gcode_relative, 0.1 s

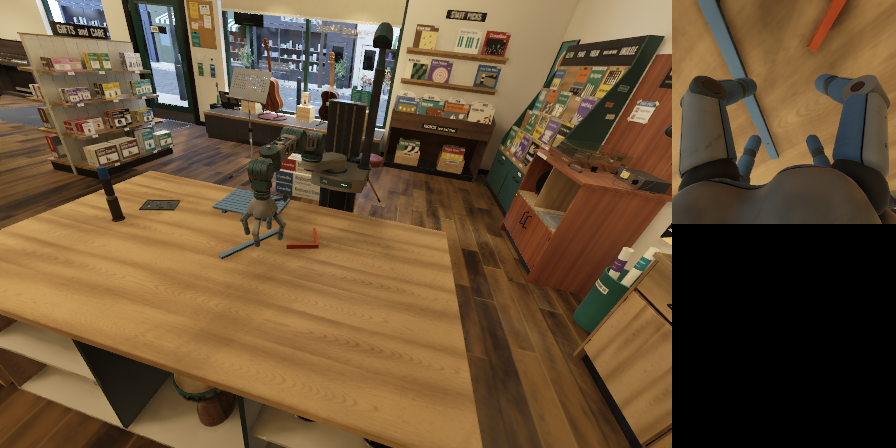R 738 -100 74, 0 0 -100, 99 11 0, 103, tips 0 -59 157, 65 0 158, 0 63 158, -64 0 158. Base. Camera 1578 340 695, -84 -16 -51, -24 96 10

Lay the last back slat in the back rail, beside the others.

G91 G1 X-0.6 Y-2.0 Z2.2 A0.0 B0.0 C4.2 S81.7
M100 (thumb) 0.0 3.9 0.0
M100 (index) -3.4 0.0 0.0
M100 (middle) 0.0 -4.1 0.0
M100 (ring) 3.4 0.0 0.0
